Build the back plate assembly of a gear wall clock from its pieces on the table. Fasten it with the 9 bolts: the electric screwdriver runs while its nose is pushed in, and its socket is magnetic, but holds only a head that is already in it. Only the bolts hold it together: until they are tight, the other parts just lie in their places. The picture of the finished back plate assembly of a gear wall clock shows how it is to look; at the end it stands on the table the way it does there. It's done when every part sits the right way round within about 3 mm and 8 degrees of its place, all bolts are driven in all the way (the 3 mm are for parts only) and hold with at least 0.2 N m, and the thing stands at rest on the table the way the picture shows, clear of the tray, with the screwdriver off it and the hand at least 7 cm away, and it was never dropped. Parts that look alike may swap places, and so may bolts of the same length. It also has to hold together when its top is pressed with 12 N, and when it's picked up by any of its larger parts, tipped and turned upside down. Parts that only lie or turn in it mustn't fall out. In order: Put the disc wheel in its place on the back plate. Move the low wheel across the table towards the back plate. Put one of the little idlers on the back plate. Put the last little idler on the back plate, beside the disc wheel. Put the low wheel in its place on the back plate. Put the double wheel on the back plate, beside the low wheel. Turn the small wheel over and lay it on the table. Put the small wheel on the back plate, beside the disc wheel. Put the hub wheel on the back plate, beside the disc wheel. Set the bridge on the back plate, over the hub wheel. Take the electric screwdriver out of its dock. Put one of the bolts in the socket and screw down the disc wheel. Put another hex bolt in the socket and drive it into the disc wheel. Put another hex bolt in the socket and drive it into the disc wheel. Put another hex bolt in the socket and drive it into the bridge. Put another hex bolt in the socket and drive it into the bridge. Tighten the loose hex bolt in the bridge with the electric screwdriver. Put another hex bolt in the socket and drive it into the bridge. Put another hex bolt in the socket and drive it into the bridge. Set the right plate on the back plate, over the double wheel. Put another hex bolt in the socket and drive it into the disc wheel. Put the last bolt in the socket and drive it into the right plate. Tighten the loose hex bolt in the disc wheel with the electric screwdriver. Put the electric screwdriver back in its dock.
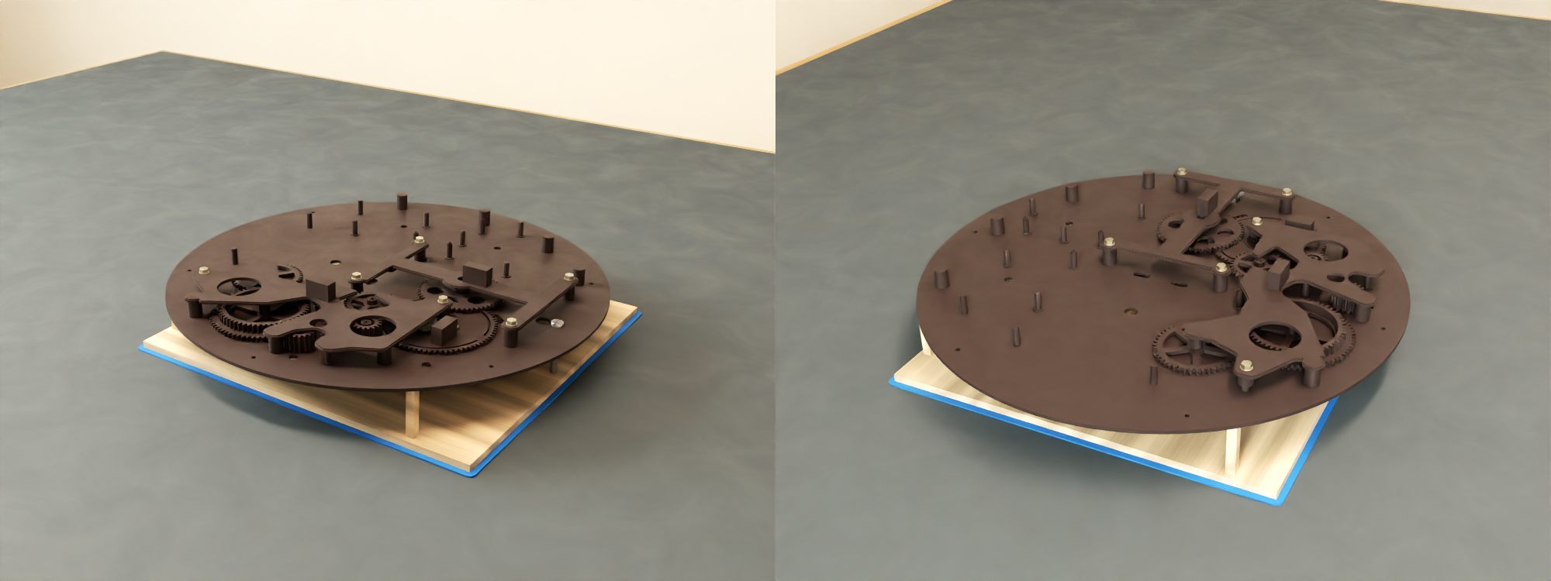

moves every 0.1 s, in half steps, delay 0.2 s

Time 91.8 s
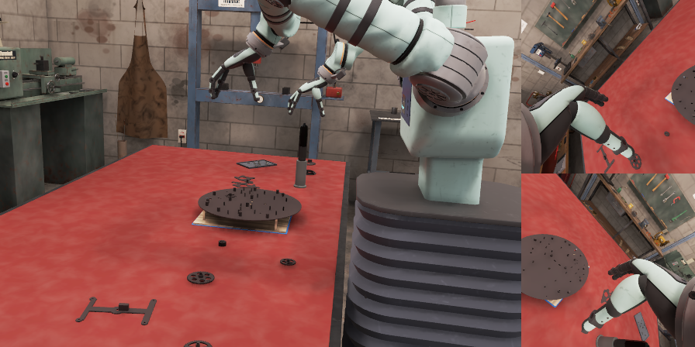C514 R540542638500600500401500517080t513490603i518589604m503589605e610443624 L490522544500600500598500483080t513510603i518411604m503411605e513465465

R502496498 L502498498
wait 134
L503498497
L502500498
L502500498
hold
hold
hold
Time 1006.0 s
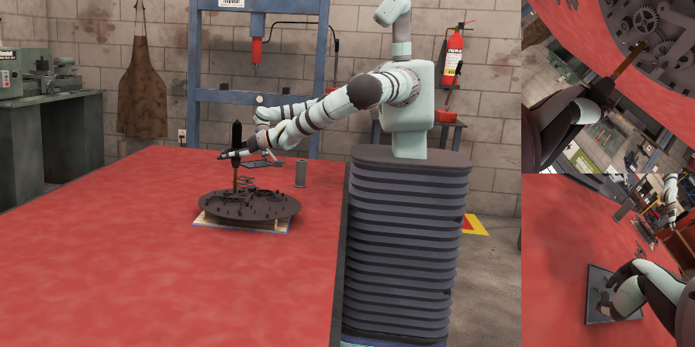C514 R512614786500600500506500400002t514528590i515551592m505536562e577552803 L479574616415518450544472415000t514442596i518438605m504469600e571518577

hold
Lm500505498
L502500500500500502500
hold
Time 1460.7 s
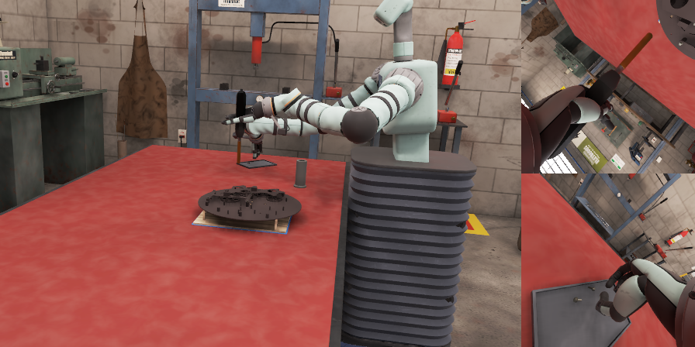C514 R503613783503599510527489596003t515528591i515551592m505536562e570566759 L480549625415515450547479414000t520441597i517439605m504468602e569538568

Re492482528 Lm500501500
R502496502e490476526
R496502503500506500500
R488508504500514500500
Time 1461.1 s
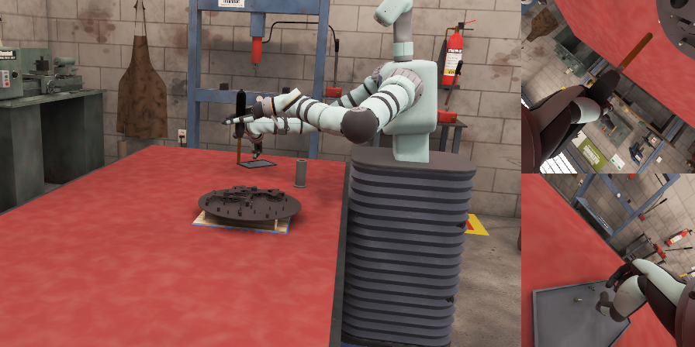C514 R502613783503599511527489596003t515528591i515551592m505536562e569563765 L480549625415515450547479414000t520441597i517439605m504468602e569538567

R484514501498516500500
R487510504498514502500
R497504507500508502500e461440446
R507502505e477464459
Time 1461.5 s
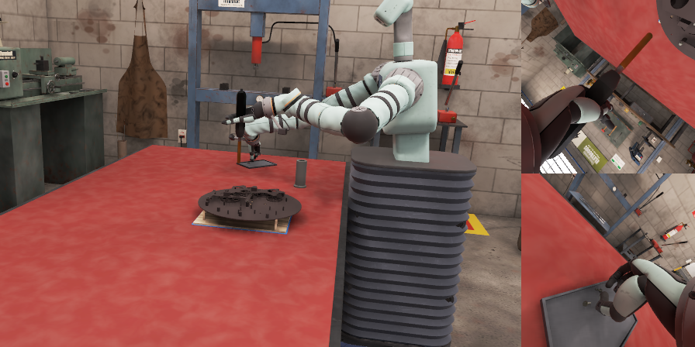C514 R499616784505599510536489593003t515528591i515551592m505536562e559551756 L480549625415515450547479414000t520441597i517439605m504468603e569538568

R509500505500500502500e496492488 Li499514496
R509498503t500501500i500499500e509514515
hold
Rt500503500i500497500 Li500513496
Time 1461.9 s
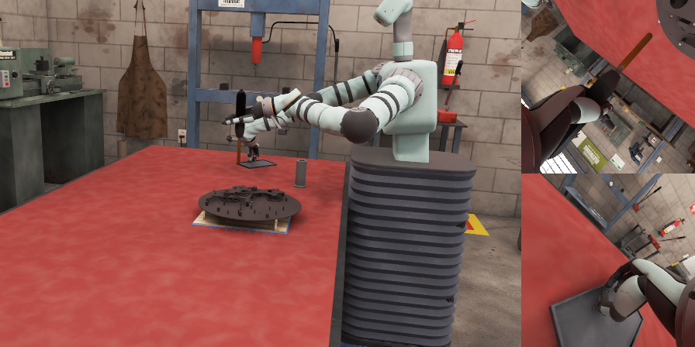C514 R498617785504599510538489592003t515528591i515551592m505536562e557547753 L480549625415515450547479414000t520441597i517439605m504468603e569538568

Rt500503499i500498499
Rt500505497i500497498m500500498
Rt500506497i501495497m500500497
Lm500502499
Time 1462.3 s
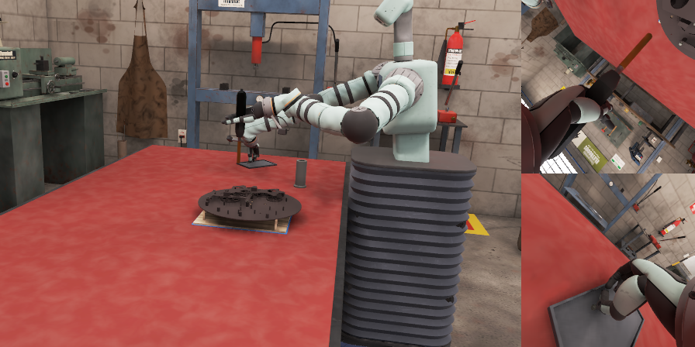C514 R499617785504599510538489592000t515530590i515549591m505536562e558548753 L480549625415515450547479414000t520441597i517439604m504468603e569538568

Rm500500497
Rt499496502i499503502m500500502
Ri499503503
Rt500496502m500499503 Lm500501499
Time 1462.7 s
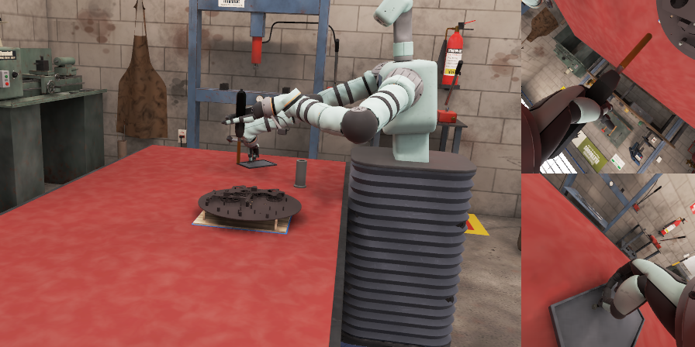C514 R499617785504599510538489592000t515535588i516545589m505536558e558548753 L480549625415515450547479414000t520441597i517439604m504468602e569538568

Rm500500502
Rt500501500i500499500
R507494503t500505500i501495500e503504508
R507492503 Lm500501500
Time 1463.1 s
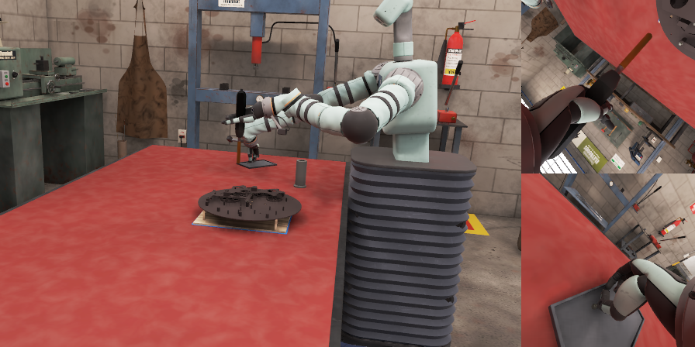C514 R499617785504599510538489592000t515531590i515548592m505536562e558548753 L480549625415515450547479414000t520441597i517439604m504468602e569538568

Rt500504500
R509494503t500500499i500499499
Rt501502498i501497497m500500499 Lm500502499
Rt501504498i501495497m500500497
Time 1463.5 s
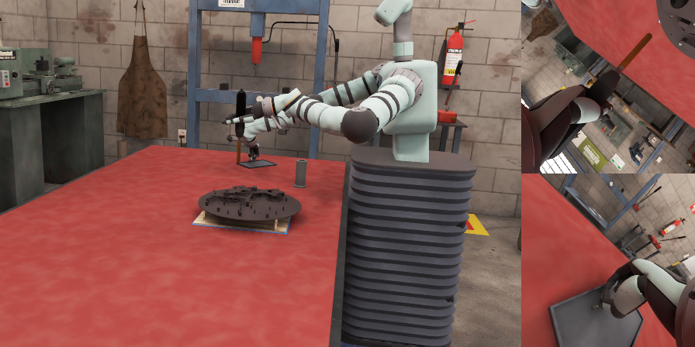C514 R499617785504599510538489592000t514534591i516544592m505536562e559550756 L480549625415515450547479414000t520441597i517439604m504468603e569538567

Rt501505498i501495497
Ri500495498m500500497
Rt501505497i501494497m500500497
Ri501494497
Rt501506497m500500497
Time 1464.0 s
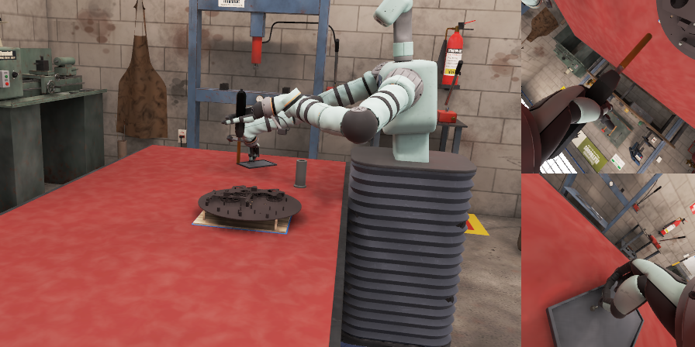C514 R499617785504599510538489592000t515535590i516543591m505536559e559550756 L480549625415515450547479414000t520441597i517439604m504468602e569538567

hold
Rt500503498i498497497m500500499
Rt500498500i498502499m500500504
Rt500495500i497507500m500500505
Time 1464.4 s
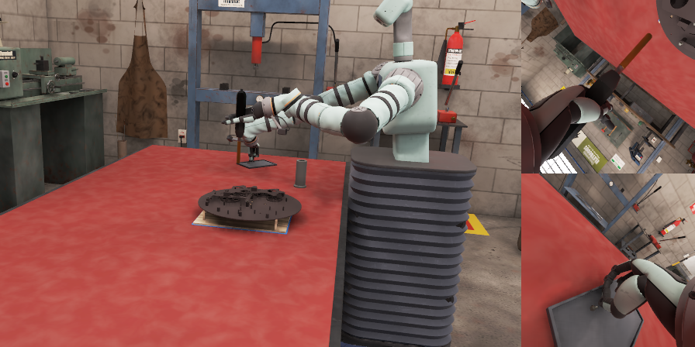C514 R499617785504599510538489592000t515535590i519542591m506536556e559550756 L480549625415515450547479414000t520441597i517439604m504468602e569538567

Rt500494501i498507501m500500505
Rt500496501m500500504
R506494501m500500502
R506488499498500500500
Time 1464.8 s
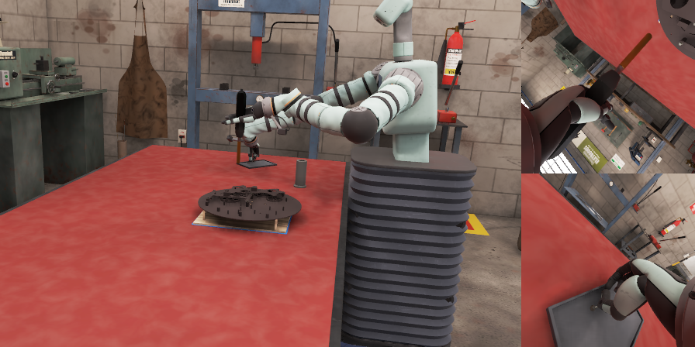C514 R499617785504599510538489592000t514530590i515549592m506536561e559550756 L480549625415515450547479414000t520441597i517439604m504468602e569538567

R506478499496500501500
R510474498492500503500 Lt502489492
R514472500488500504500
R516478501488500504500e523518539
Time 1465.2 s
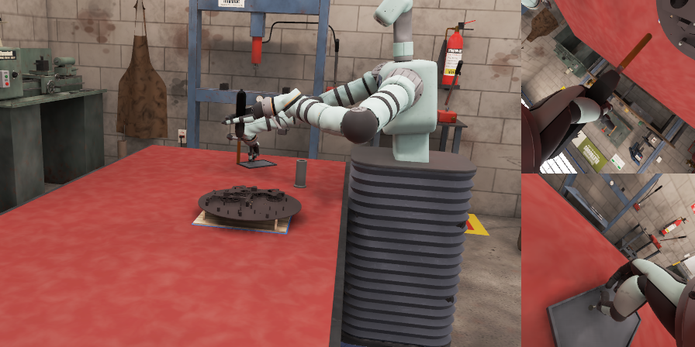C514 R499614785503600508538491592001t514529591i515550592m506536562e562553762 L480549625415515450547479414000t520441597i517439604m504468602e569538567

R516486501490500504500
R512490500
hold
hold
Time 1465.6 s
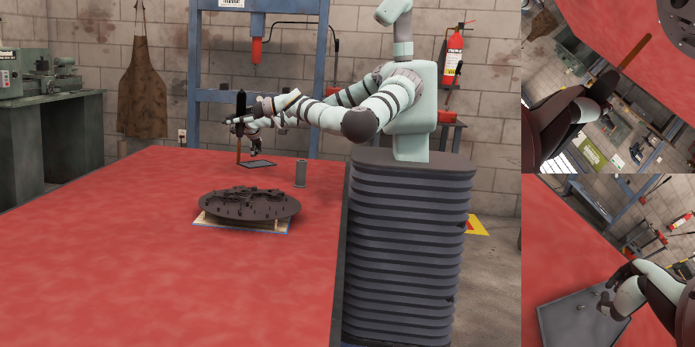C514 R501611784500600501538499592001t514529591i515550592m506536562e566558769 L480549625415515450547479414000t520441597i517439604m504468602e569538567

hold
hold
hold
hold
hold
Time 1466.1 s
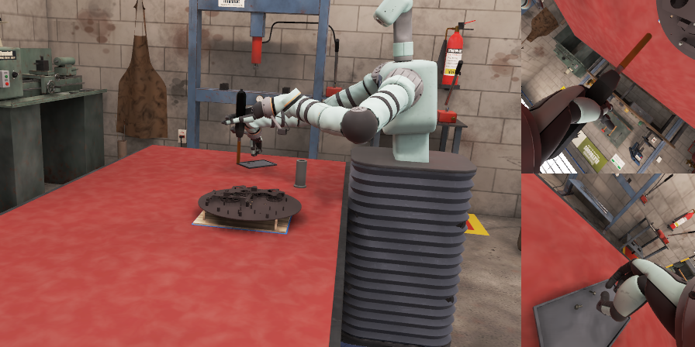C514 R501611784500600501539499592001t514529591i515550592m506536562e566557769 L480549625415515450547479414000t520441597i517439604m504468602e569538567

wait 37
R506488499498496500500 Lt501489492
R510472498498488500500
R514466500500476500500
R518466499500460500500
R522470496500450500500
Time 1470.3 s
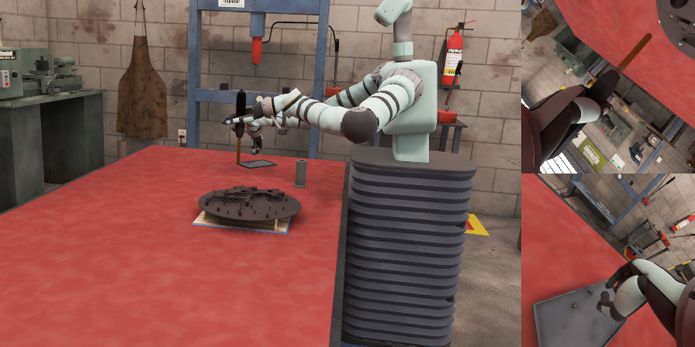C514 R502607784500600500532500595001t514529591i515550592m506536562e570560772 L480549625415515450547479414000t520441597i517439604m504468602e569538567

R524474496500448500500
R523476494500448500500e540500556
R525476492498448498500
R525476494498448498500
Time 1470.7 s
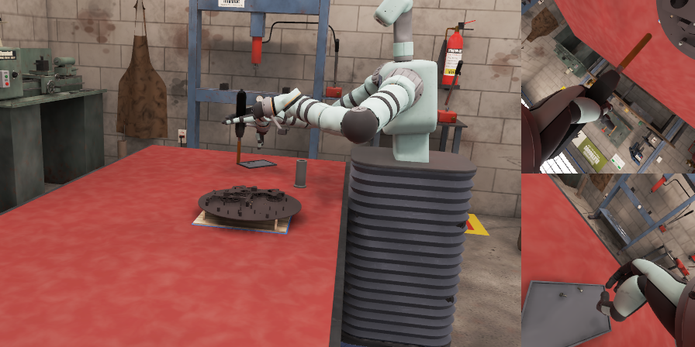C514 R506601783499600501495499600001t514529591i515550592m506536562e580564783 L480549625415515450547479414000t520441597i517439604m504468602e569538567

R526476496500448498500
R526474496500448498500
R523474494498446500500
R523474494498446500500 Lm500502498
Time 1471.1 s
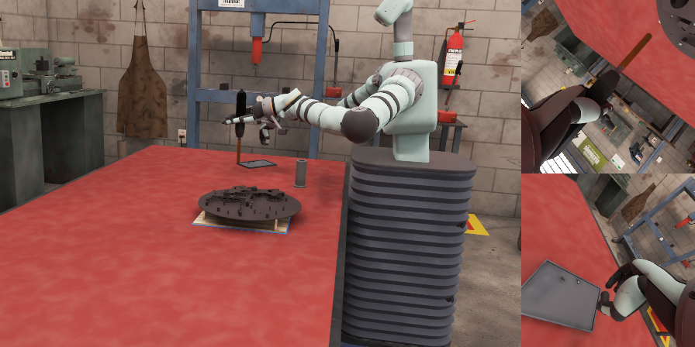C514 R511596781500600501457499590001t514529591i515550592m506536562e589562795 L480549625415515450547479414000t520441597i517439604m504468602e569538568

R523476494498448498500e536466547
R523474494498448498500 Lm500501499
R521472493498448500500
R521472493498448500500
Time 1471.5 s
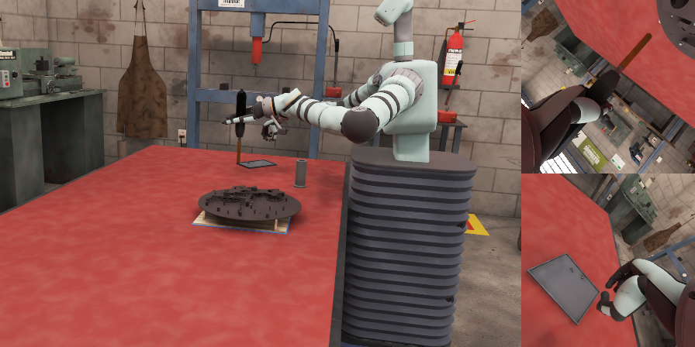C514 R516591780500600501425500566001t514529591i515550592m506536562e598555806 L480549625415515450547479414000t520441597i517439604m504469601e569538568

R521472493500446500500
R523474492500446500500 Lm500501500
R523474492498448500500
R523474494498448500500
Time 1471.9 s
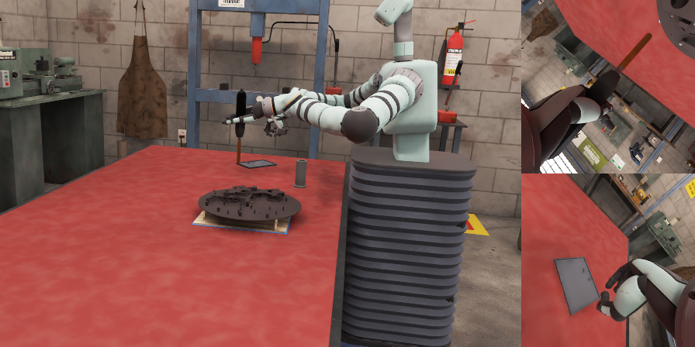C514 R520586778500600501405500531001t514529591i515550592m506536562e606548813 L480549625415515450547479414000t520441597i517439604m504468602e569538568

R521472494498448500500
R521472494498446498500
R521474494498446498500
R522474496498448500500
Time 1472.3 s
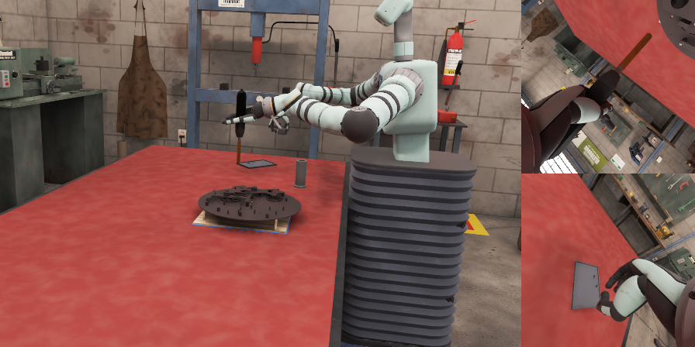C514 R525581776500600501400500491001t514529591i515550592m506536562e612541817 L480549625415515450547479414000t520441597i517439604m504468602e569538568

R524474496498448500500
R523474494500448500500
R522474496500448500500e498494500
R520472497498446500500
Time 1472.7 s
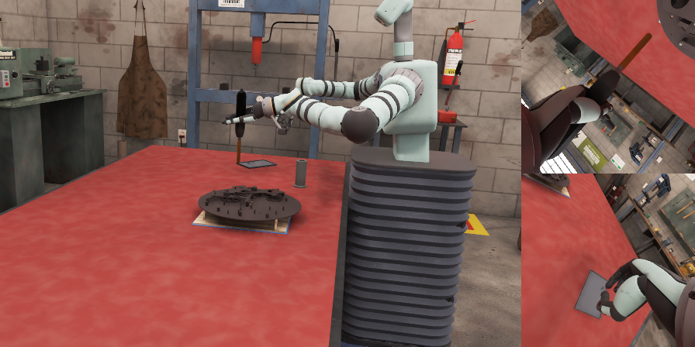C514 R530576775500600501412500452001t514529591i515550592m506536562e616535819 L480549626415515450547479414000t520441597i517439604m504468602e569538568

R521472493498446498500
R517478493500460498500
R510488496500482500500
hold
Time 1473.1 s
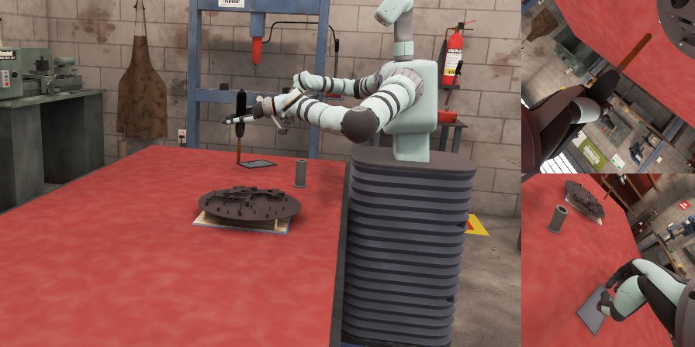C514 R534571773500600501437501422001t514529591i515550592m506536562e614534819 L480549626415515450547479414000t520441597i517439604m504468602e569538568

hold
hold
hold
hold
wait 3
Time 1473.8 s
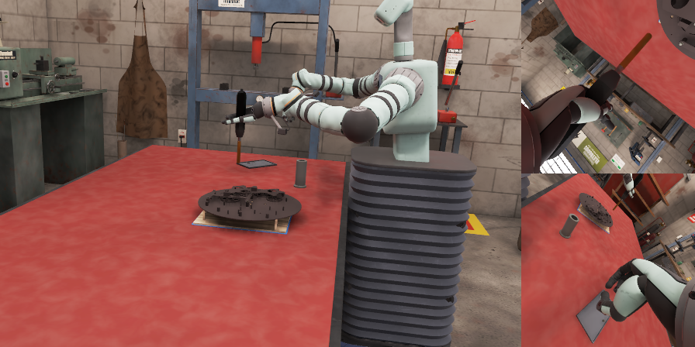C514 R535570773500600501441500420001t514529591i515550592m506536562e614534819 L480549626415515450547479414000t520441597i517439604m504468602e569538568

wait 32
Lt501488492
hold
Lt501488491
Lt502487490i500512497
hold
hold
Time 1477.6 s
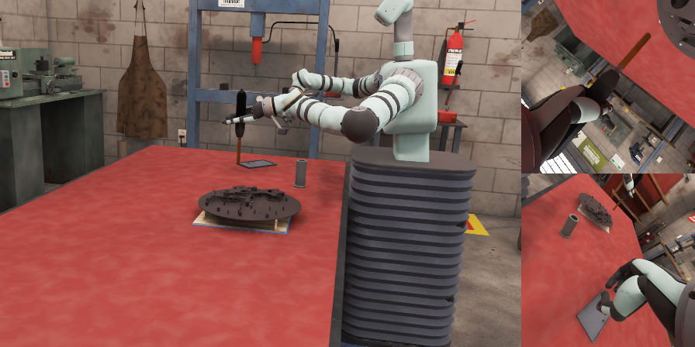C514 R535570773500600501441500420001t514529591i515550592m506536562e614534819 L480549626415515450547479414000t520442597i517440604m504468602e569538568

Li500513497
Lt501489492
hold
Li500514496
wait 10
B500498500
B500490500
B500476500
B500461500
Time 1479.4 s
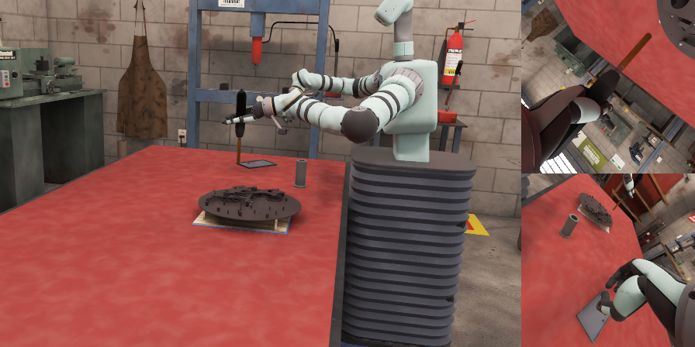C514 R535570773500600501441501420001t514529591i515550592m506536562e615534821 L480549626415515450547479414000t520441596i517439604m504468602e569538569

Lm500501500 B500451501
B499448501
Lm500501499 B499450500
B500458500
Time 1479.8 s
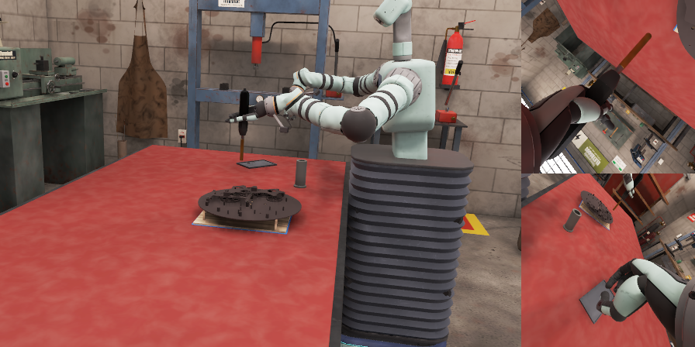C514 R538570792500600501441500419001t514529591i515550592m506536562e618534840 L484549644415515450547479414000t520441596i517439604m504468603e572539589

Lm500502499 B500472500
B500487500
Lm500501500
Lm500501499
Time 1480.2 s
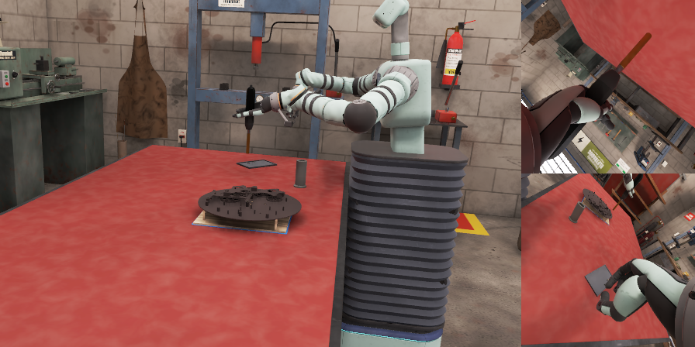C514 R541571808500600500441500419001t514529591i515550592m506536562e619534853 L487548661415515449547478415000t520441596i517439604m504468602e575538601

hold
hold
hold
hold
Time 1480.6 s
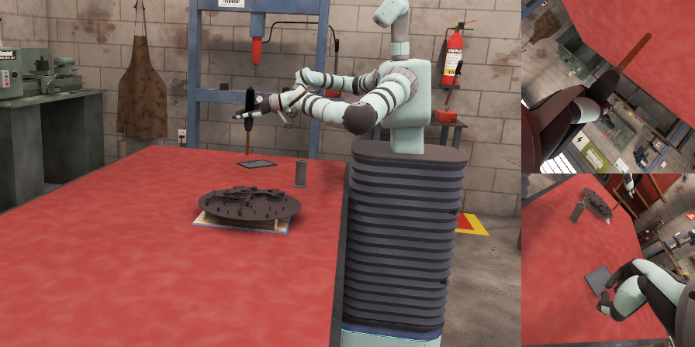C514 R540570806500600501441501419001t514529591i515550592m506536562e620534853 L486549658415515449547479414000t520441596i517439604m504468602e575538602

hold
hold
hold
hold
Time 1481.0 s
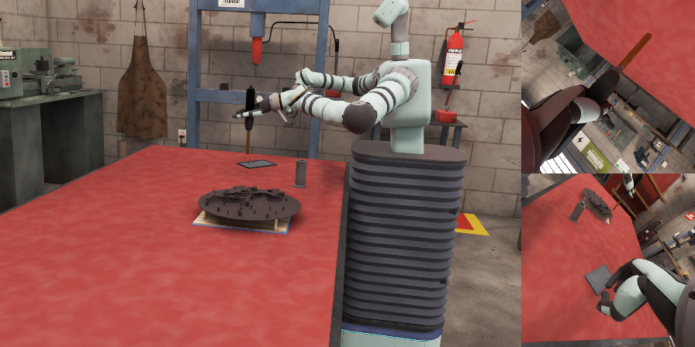C514 R540570807500600501441500419001t514529591i515550592m506536562e620534853 L486549659415515449547479414000t520441596i517439604m504468602e575538602

Lm500501500
hold
hold
Lm500502499
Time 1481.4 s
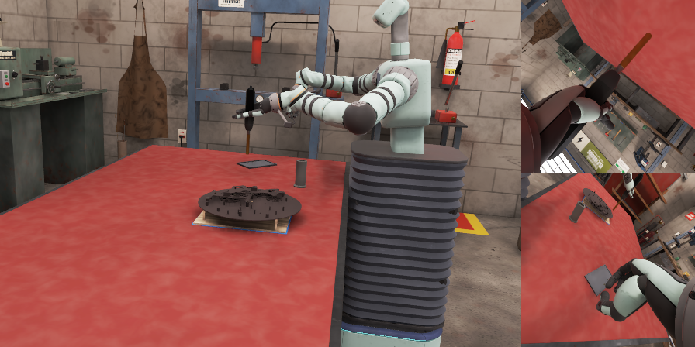C514 R540570807500600501441500419001t514529591i515550592m506536562e620534853 L486549659415515449547479414000t520441596i517439604m504468602e575538602

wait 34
R491504493t500497500i500503500
R475514486500498500500
R464524479500494500500
R455532473500490500500
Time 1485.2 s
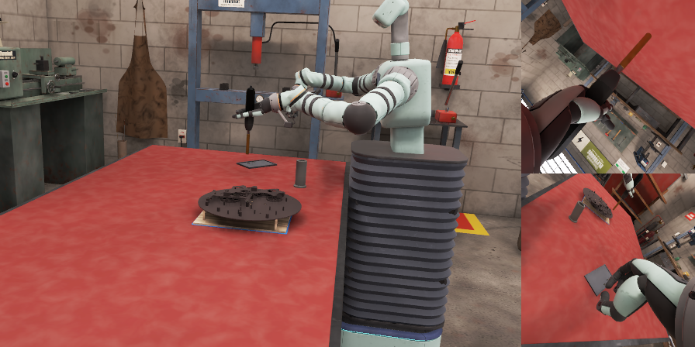C514 R539571806500600501441500419003t514528591i515551592m506536562e616536852 L487549659415515449547479414000t520441596i517439604m504468602e575538602

R446540466500488502500
R435546462500488502500
R431550459500486502500
R432550458500486502500
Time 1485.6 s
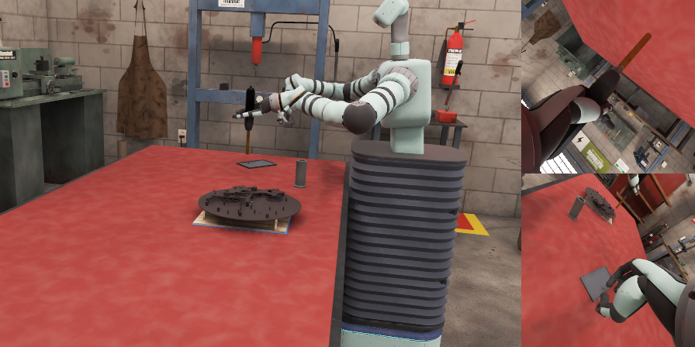C514 R527580800500600500448500415006t514526591i515553592m506536562e603545844 L486549659415515449547479414000t520441596i517439604m504468602e575538602

R434550456500486502500
R432550456500486502500
R434548456501486504500
R437544460501488504500
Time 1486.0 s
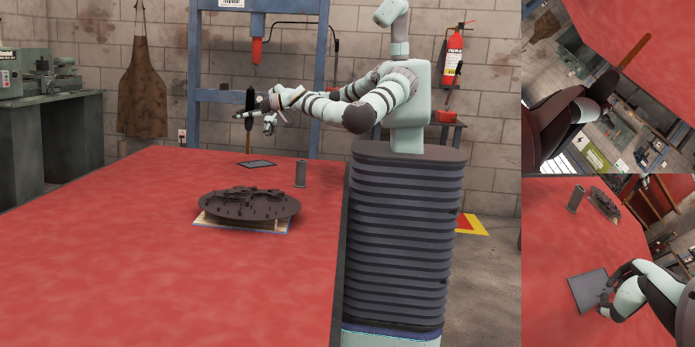C514 R511592790501600500458500409006t514526591i515553592m506536562e586552830 L486549659415515449547479414000t520441596i517439604m504468602e575538601

R442540465502490502500
R449536472502490502500
R462536480501492504500 Lm500502498
R476536488501494504500
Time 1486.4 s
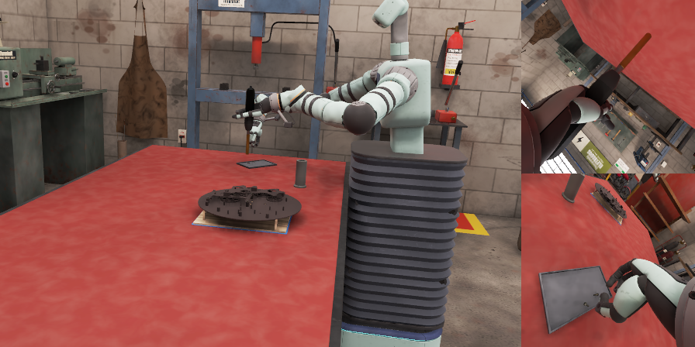C514 R497602782501600500467500406006t514526591i515553592m506536562e572551811 L486549659415515449547479414000t520441596i517439604m504468602e575538601

R491534493502494502500
R500530498502496502500 Lm500501500
R504518501500498502500 Lm500500501
hold
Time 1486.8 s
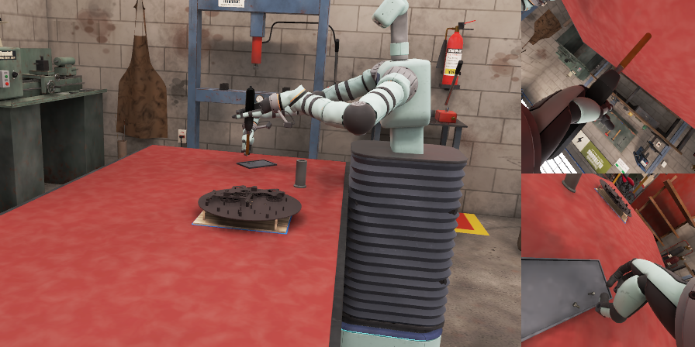C514 R492611779500600500472500404006t514526591i515553592m506536562e566548799 L486549659415515449547479414000t520441596i517439604m504469601e575538601

Lm500502499
hold
hold
hold
Lm500501499
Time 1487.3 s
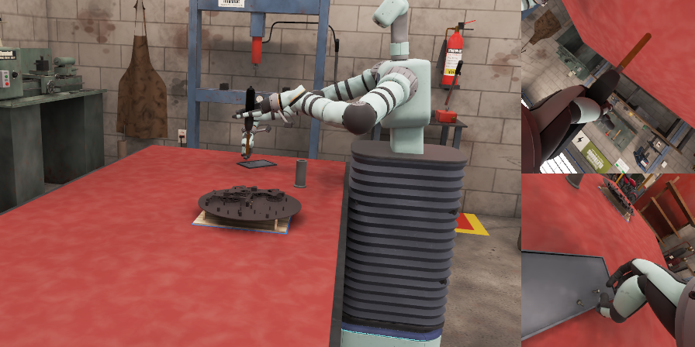C514 R492613779500600500473500404006t514526591i515553592m506536562e565548798 L486549659415515449547479414000t520441596i517439604m504468602e575538601

hold
hold
hold
hold
hold
hold
Lm500501500
hold
hold
hold
Lm500502499
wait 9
R506498501500504500500
R512506500500508500500
R514510502500510500500
